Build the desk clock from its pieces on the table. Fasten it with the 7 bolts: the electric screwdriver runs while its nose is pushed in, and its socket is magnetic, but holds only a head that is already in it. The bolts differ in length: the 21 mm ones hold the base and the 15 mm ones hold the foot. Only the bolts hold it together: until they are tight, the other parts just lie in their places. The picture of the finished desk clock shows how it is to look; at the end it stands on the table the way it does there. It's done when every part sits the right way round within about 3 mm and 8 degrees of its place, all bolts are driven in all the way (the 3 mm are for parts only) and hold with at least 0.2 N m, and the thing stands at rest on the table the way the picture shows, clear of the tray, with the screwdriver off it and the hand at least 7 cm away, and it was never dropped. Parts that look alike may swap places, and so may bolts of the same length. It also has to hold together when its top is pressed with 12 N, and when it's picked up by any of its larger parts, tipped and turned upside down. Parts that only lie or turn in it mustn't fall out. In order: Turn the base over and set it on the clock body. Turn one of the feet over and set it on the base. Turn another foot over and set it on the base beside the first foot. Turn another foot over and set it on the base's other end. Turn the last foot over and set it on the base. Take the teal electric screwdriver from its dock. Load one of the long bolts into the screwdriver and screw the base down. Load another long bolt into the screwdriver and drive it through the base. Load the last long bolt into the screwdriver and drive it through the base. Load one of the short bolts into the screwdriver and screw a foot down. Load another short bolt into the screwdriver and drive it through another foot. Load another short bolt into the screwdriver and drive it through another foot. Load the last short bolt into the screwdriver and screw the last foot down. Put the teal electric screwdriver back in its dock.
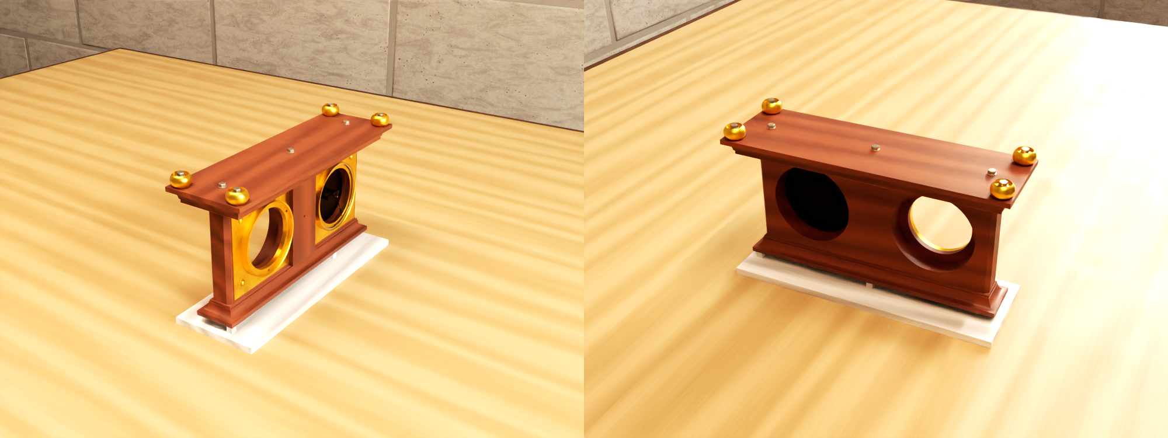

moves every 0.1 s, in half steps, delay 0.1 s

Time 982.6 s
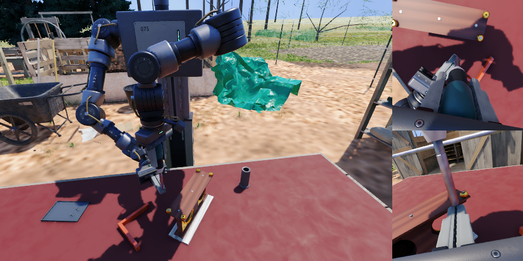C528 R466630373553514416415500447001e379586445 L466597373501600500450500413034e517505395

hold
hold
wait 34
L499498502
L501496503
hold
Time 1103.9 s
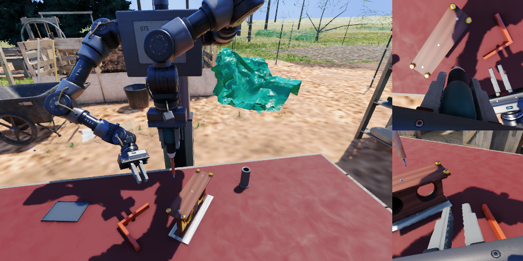C528 R441626385548547426428473436016e349567438 L480587382500600500400500503034e530485397

R402478522526468568500e426348438 L588508556
R404480519527466563500e455342432 L580508554
R401476516529464560500 L576510552
R395478518533460560500 L577518550
R386474521539454562500 L579526546
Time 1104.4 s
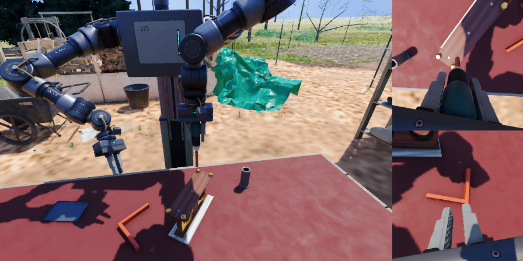C528 R417621389532581452468461413016e337532425 L499590395500600500400500503034e549485401

R381472525542452558500e516370458 L565534535
R379470524543452552500 L542536523e545544507
R385468523542456542500 L517526510
R388468522537460535500e499440497 L504516505
R410470517529470525500 L496504500
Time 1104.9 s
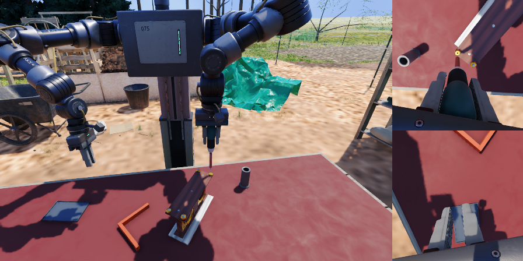C528 R390613395507599489516488402016e338508420 L509597400500600501400500503034e559493402

R429476513521480515500e490480508 L497500501
R459484505514488508500e491496506
R479492504
R493498500502498504500
hold
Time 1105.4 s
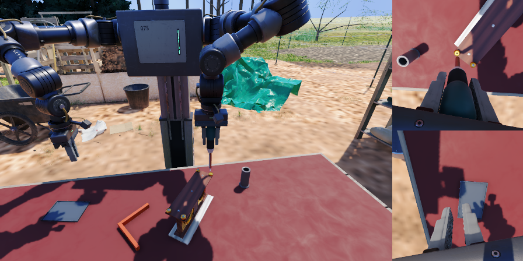C528 R380610397500600500526500404016e336506421 L509597400501600501400501503034e559493402

hold
hold
hold
hold
hold
hold
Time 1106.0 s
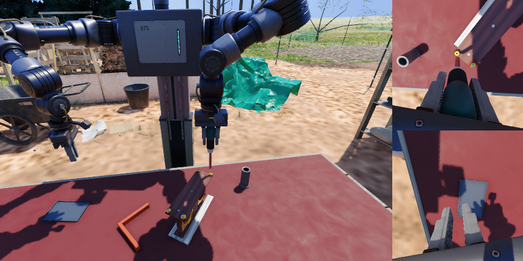C528 R380609397500600500526500404016e336506421 L509597400501600501400501503034e559493402

hold
hold
hold
hold
hold
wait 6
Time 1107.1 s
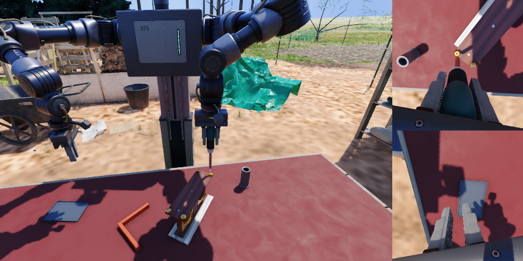C528 R380610397500600500526500404016e336506421 L509597400501600501400501503034e559493402

hold
hold
hold
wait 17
L501502498
L501504494
